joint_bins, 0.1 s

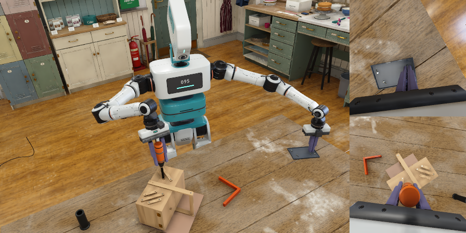R joints 86 47 -68 99 -100 97 -144, 536 -236 1025, 27 6 -96, 21 -98 0, 37. L joints 65 60 -78 35 -89 74 138, 455 648 775, 0 0 -100, 26 97 0, 2. Torso joints 359. Base. Camera 1455 -338 1854, -82 16 -55, 25 97 -8

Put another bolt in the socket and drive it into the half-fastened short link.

128 128 128 128 128 128 128 1 128 128 128 128 128 128 128 0 128 128 128 128
